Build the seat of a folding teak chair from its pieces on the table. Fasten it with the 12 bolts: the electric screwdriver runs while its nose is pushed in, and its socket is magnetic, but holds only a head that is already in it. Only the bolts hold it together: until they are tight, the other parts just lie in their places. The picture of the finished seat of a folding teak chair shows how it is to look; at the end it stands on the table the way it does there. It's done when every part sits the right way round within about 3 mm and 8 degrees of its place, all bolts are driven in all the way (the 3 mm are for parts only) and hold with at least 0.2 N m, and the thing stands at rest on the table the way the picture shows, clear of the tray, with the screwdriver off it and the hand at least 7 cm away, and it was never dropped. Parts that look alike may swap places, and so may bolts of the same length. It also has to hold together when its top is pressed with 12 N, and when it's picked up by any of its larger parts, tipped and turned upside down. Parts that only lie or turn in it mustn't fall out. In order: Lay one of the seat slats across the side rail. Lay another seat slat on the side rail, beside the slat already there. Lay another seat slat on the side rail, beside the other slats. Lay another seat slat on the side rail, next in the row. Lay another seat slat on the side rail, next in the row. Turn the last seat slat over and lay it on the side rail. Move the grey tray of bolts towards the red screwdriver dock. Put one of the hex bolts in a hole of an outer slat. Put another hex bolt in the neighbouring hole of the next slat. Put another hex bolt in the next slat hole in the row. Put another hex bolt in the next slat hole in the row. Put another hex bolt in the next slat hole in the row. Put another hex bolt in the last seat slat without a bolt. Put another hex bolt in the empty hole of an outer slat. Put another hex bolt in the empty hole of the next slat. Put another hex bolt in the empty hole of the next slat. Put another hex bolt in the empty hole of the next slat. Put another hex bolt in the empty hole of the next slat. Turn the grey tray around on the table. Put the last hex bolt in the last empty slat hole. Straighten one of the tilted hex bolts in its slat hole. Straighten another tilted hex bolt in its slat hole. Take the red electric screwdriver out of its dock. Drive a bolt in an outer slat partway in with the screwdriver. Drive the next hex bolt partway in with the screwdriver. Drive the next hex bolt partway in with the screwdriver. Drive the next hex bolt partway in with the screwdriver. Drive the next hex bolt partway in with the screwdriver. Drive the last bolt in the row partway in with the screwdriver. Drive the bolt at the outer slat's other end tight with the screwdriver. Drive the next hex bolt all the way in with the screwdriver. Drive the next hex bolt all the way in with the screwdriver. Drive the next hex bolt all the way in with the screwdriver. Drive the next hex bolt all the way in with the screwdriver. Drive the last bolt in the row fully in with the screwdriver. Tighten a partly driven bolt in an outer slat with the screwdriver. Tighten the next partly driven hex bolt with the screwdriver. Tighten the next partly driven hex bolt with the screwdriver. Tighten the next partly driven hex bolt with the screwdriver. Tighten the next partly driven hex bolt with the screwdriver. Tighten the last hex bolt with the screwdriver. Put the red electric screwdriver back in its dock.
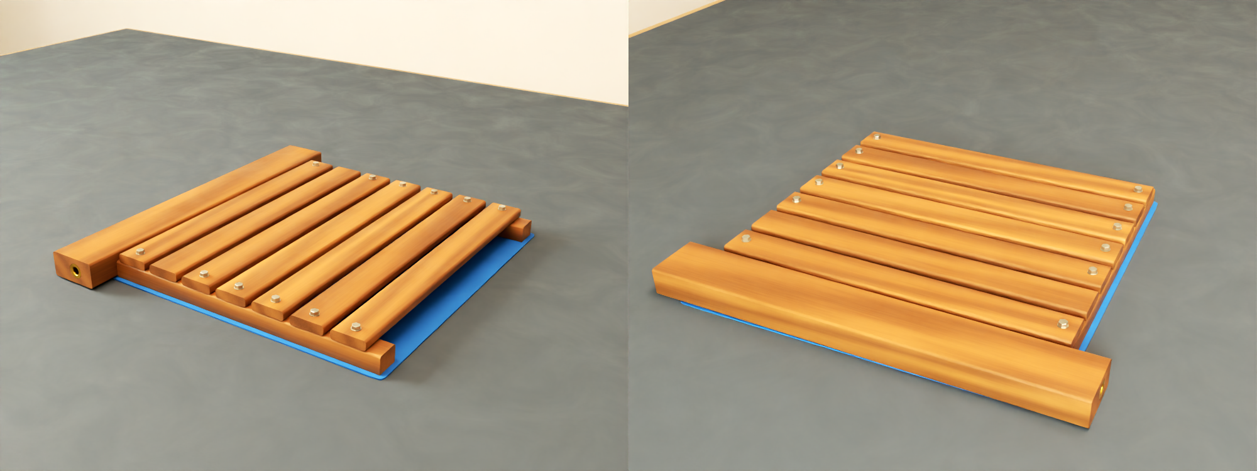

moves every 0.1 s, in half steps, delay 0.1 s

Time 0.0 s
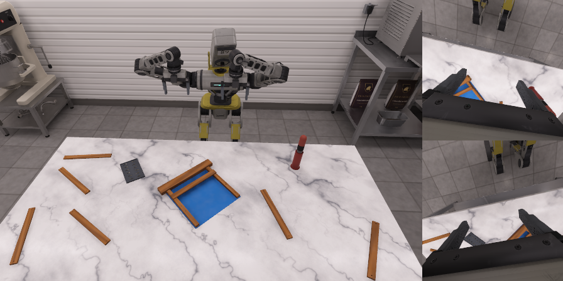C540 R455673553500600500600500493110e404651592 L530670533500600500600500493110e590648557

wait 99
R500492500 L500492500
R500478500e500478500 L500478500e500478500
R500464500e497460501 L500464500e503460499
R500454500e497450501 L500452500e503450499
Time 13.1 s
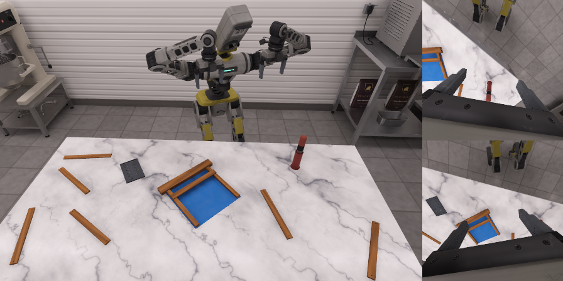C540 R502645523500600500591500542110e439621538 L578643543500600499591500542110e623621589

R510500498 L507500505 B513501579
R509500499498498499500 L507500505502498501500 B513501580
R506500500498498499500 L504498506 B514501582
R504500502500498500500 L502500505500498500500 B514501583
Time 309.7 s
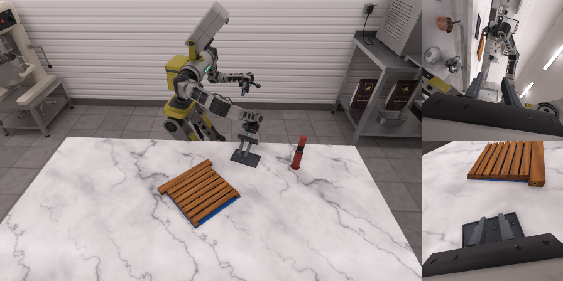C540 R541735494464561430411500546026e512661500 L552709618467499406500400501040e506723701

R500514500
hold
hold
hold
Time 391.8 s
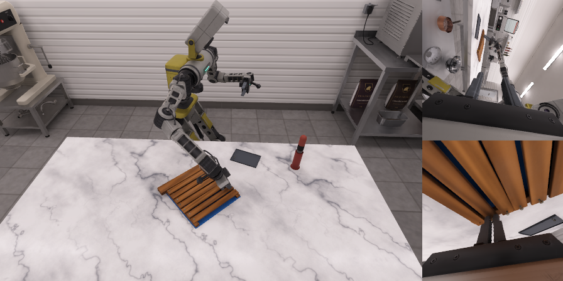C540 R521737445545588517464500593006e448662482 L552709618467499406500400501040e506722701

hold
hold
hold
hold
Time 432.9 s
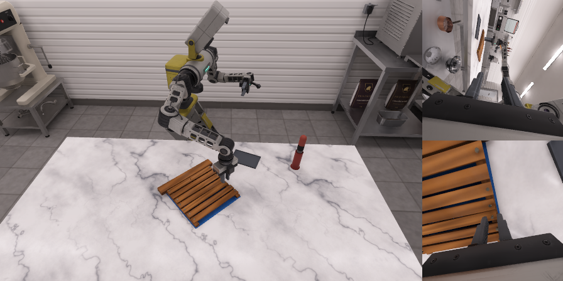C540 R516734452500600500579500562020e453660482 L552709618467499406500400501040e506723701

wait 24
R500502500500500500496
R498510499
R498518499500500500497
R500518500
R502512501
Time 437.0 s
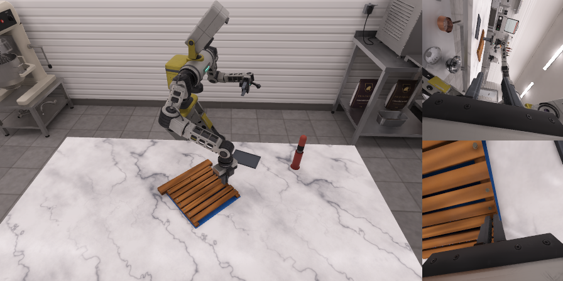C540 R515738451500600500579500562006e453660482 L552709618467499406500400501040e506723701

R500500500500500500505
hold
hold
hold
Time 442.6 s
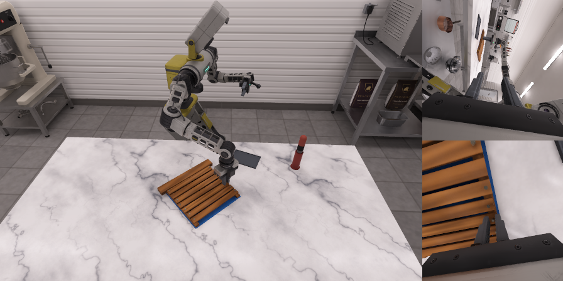C540 R517738451500600500579500562014e455660481 L552709618467499406500400501040e506723701

R498488499
R498472499500502500500
R492468494500516500500
R479474487500538500500
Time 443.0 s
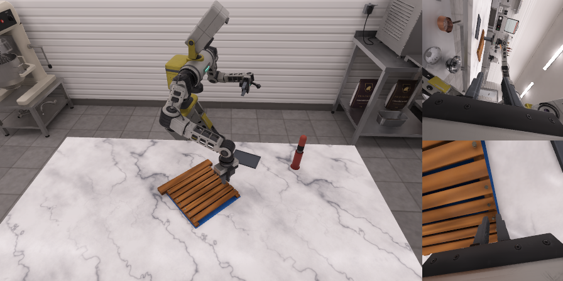C540 R516735451500600500579500561015e454660481 L552709618467499406500400501040e506723701

R469484481500554500503
R463492480500560500500
R461498479500562500500
R463500480500562500500
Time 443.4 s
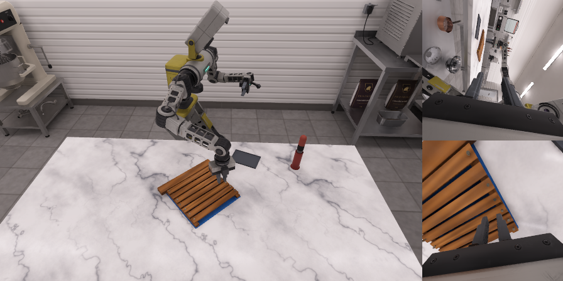C540 R510731447500600500596500529018e449660482 L552709618467499406500400501040e506723701

R464502478500562500500
R464500478500564500500
R464500478500564500505
R464500478500562500500
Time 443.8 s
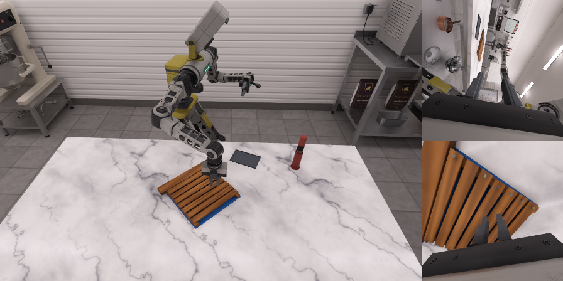C540 R502731442500600500598500481018e444661483 L552709618467499406500400501040e506723701

R463500480500562500496
R463500480500564500500
R465500479500564500500
R465500479500562500500
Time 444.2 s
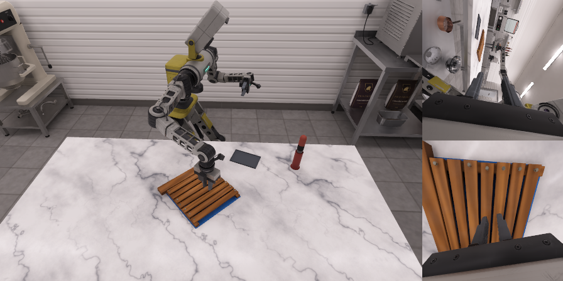C540 R494731438500600500577500437020e440662485 L552709618467499406500400501040e506723701

R464500478500562500500
R462500478499562502500
R464500478499562502500e490510504
R464500478500564500500 Le500498500
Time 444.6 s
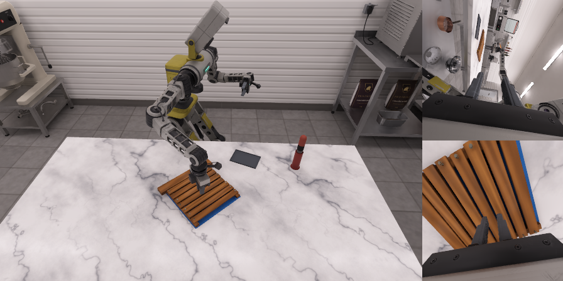C540 R485731433500600500539500408020e437662485 L552709618467499406500400501040e506723701

R464498478500564500500e492506503
R464500478500562500500 Le498496499
R464502478500562500500e492508503
R464500478500562500500 Le498496499
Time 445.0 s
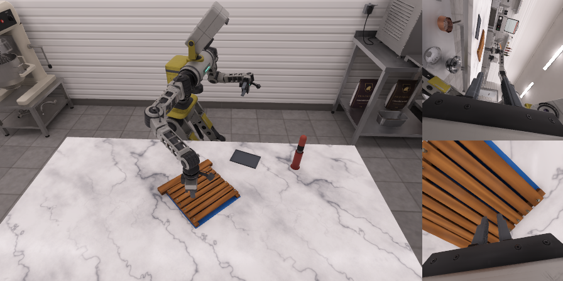C540 R477731428500600500491500400020e436663486 L552709618467499406500400501040e506723701

R461500479499562502500e495506502
R465498481498562499500 Le498494499
R465500481500560500500e497506501
R467500480500556500500 Le498494499
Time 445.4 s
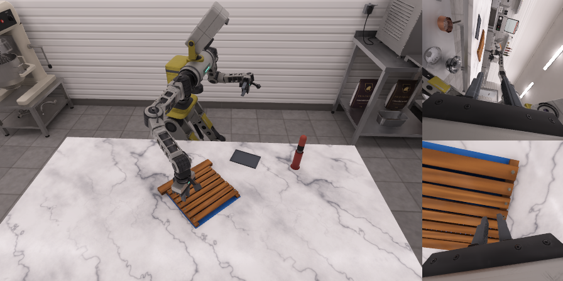C540 R469731424500600500446500416020e435663486 L552709618467499406500400501040e506723701

R476510486500542500500e505504498
R488520493500524500500 Le498494499
R494520498499510502500e505506498
hold
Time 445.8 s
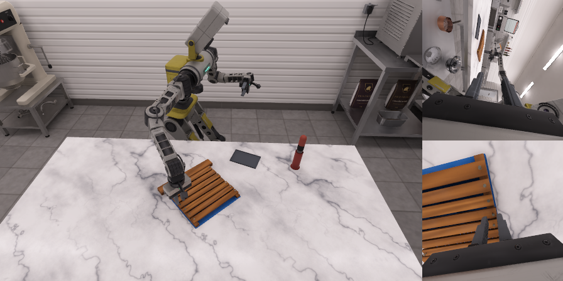C540 R464733421500600501422501437020e436663486 L552709618467499406500400501040e506723701

hold
R500498500
hold
hold
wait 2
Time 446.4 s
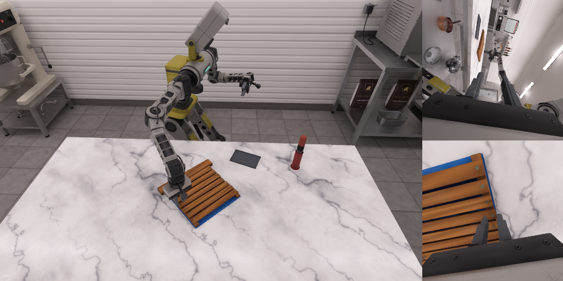C540 R463734421500600500422500438020e436664486 L552709618467499406500400501040e507723701

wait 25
R500504500500500500496
R501514498
R501520498
R501516498500500500497
R498510499
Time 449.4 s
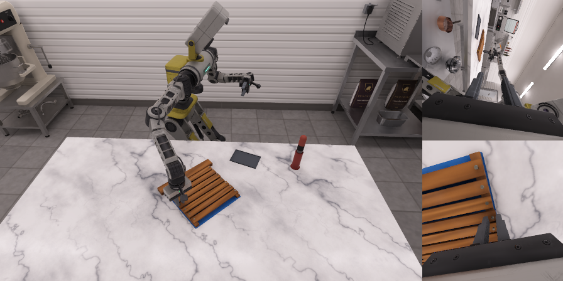C540 R464736421500600500422500438016e437664485 L552709618467499406500400501040e507723701

hold
R500502500
R500500500500500500497
R500500500500500500497
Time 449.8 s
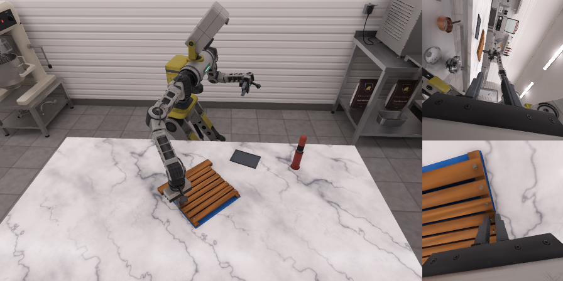C540 R463738420500600500422500438013e438664485 L552709618467499406500400501040e507723701

R500500500500500500497
hold
hold
hold
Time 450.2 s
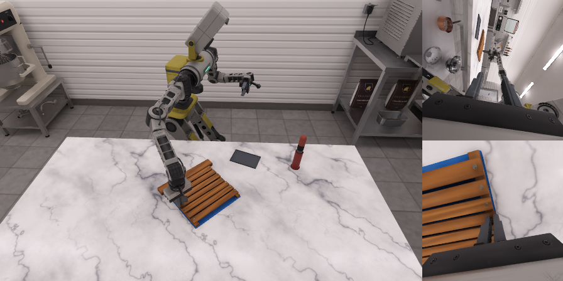C540 R463738421500600500422500438006e438664485 L552709618467499406500400501040e507723701

R500500500500500500497
hold
hold
R500500500500500500505
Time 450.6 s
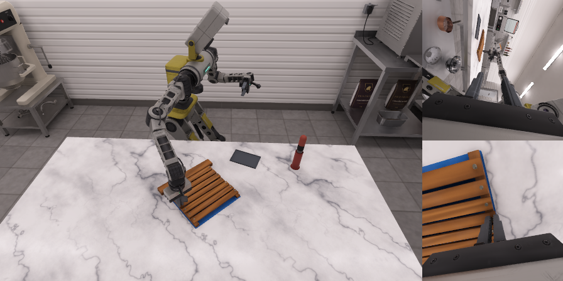C540 R463738421500600500422500438006e438664485 L552709618467499406500400501040e507723701

hold
R502498501
R503496499
R503498499
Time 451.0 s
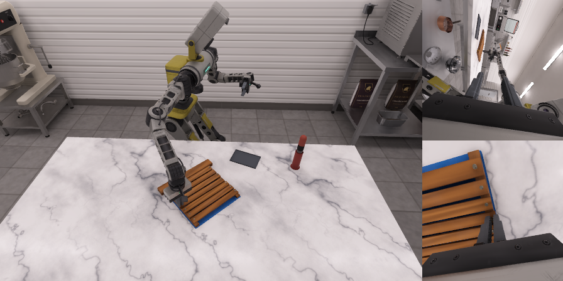C540 R464738421500600500422500438006e438664485 L552709618467499406500400501040e507723701

R504500500
R504500502
hold
hold
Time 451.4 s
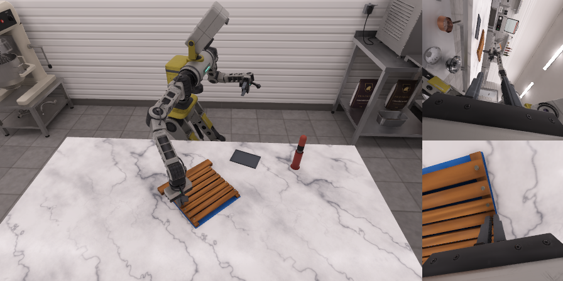C540 R464737421500600500422500438006e438664485 L552709618467499406500400501040e507723701

hold
hold
hold
hold
